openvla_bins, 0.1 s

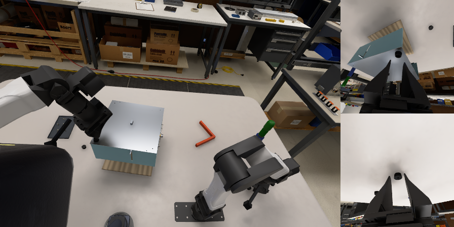R 359 333 757, 8 43 90, -85 -45 29, 34. L -269 71 593, 16 45 88, -73 -54 41, 32. Camera 1497, 12 -70 -71

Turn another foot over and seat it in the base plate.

128 128 128 128 128 128 103 128 128 128 128 128 128 108
